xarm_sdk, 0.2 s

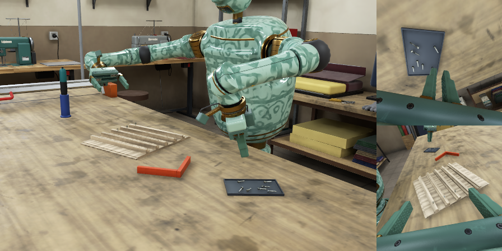R 533 -277 166, 0 92 -40, 100 0 0, 110. L 498 458 99, -36 0 -93, -61 -76 24, 12. Base. Camera 1206 1175 439, -57 -78 -26, -81 58 2
right.set_servo_cartesian([533.4, -277.3, 165.8, -179.9, -66.6, 89.9])
right.set_gripper_position(849)
left.set_servo_cartesian([498.1, 458.5, 99.5, 165.7, 15.7, -42.9])
left.set_gripper_position(89)
base.move(0.0, 0.0, 0.0)

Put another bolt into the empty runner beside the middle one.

right.set_servo_cartesian([533.5, -277.4, 165.7, -179.8, -66.6, 89.8])
right.set_gripper_position(850)
left.set_servo_cartesian([492.7, 497.6, 87.6, 173.3, 26.5, -35.9])
base.move(0.0, -0.1, 0.0)
